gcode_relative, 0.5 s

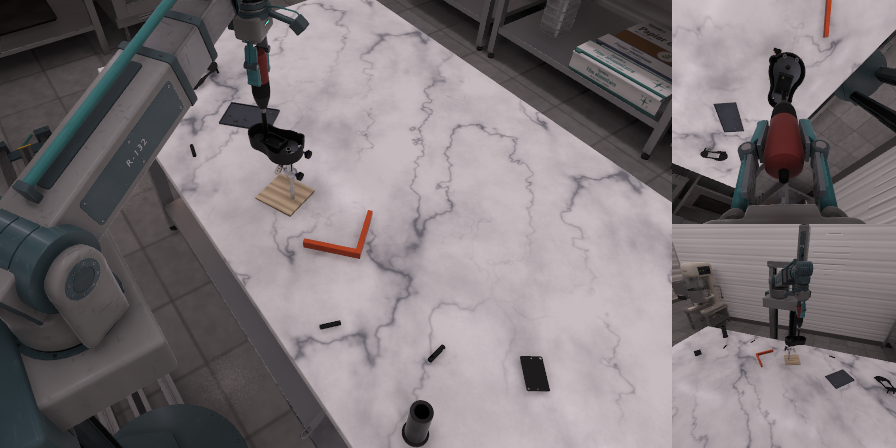R 534 292 347, -1 2 -100, -77 -64 -1, 37. Base. Camera 141 -568 972, 36 54 -76, 83 -56 0

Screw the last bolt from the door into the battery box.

G91 G1 X0.7 Y0.8 Z0.9 A0.0 B0.0 C0.0 S1.0
